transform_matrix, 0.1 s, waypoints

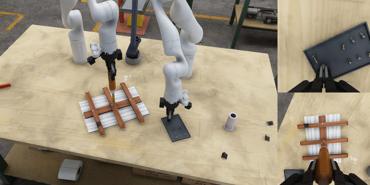R 413 -4 238, 1 1 -100, -86 -50 -1, 30. L 437 288 28, 1 0 -100, 100 9 1, 2. Camera 1254 307 1014, -69 -15 -71, -21 98 0
right matrix: 0.504 -0.864 0.007 0.413 -0.864 -0.504 0.006 -0.004 -0.002 -0.009 -1.000 0.238; gripper: 0.030
left matrix: -0.086 0.996 0.006 0.437 0.996 0.086 0.004 0.288 0.004 0.007 -1.000 0.028; gripper: 0.002

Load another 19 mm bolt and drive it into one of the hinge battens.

right matrix: 0.504 -0.863 0.006 0.413 -0.863 -0.504 0.015 -0.004 -0.010 -0.013 -1.000 0.228; gripper: 0.000
left matrix: -0.087 0.996 0.000 0.437 0.996 0.087 -0.003 0.288 -0.003 0.000 -1.000 0.030; gripper: 0.000
